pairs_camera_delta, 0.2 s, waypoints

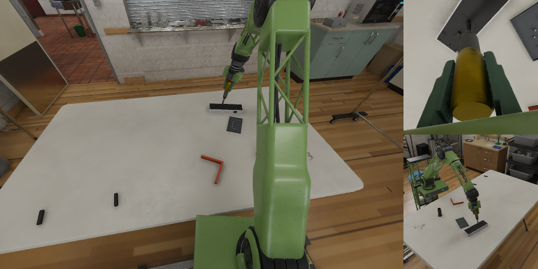R 169 -301 1025, -20 64 74, 76 58 -30, 34. Base. Head 2 48. Camera 747, 0 -67 -74

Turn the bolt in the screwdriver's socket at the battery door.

position x=+0 y=-1 z=-1 rotation rx=+0.0 ry=-0.1 rz=+0.0 grip=-34 | base forward=+0 left=+0 turn_left=+0.0
